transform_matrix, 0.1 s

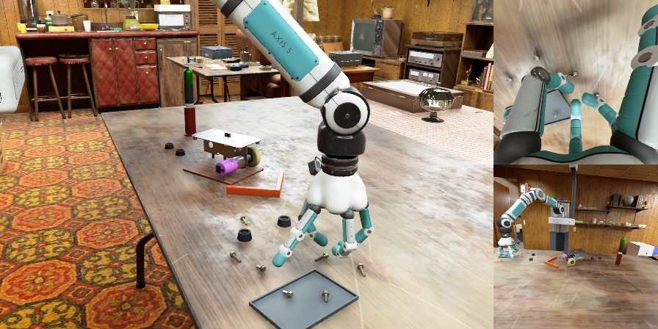R 637 -311 34, 0 0 -100, 45 -90 0, 20, tips 0 -18 133, 113 -36 129, 11 14 133, -11 15 133, -113 -36 129. Base. Camera 230 -858 437, 38 86 -35, 92 -40 0
matrix: 0.895 0.446 -0.002 0.637 0.446 -0.895 0.003 -0.311 -0.001 -0.003 -1.000 0.034; gripper: 0.020; thumb: 0.000 -0.018 0.133; index: 0.113 -0.036 0.129; middle: 0.011 0.014 0.133; ring: -0.011 0.015 0.133; little: -0.113 -0.036 0.129
base: 0.000 0.000 0.000

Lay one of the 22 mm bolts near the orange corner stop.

matrix: 0.891 0.453 -0.002 0.643 0.453 -0.891 0.003 -0.291 -0.001 -0.003 -1.000 0.019
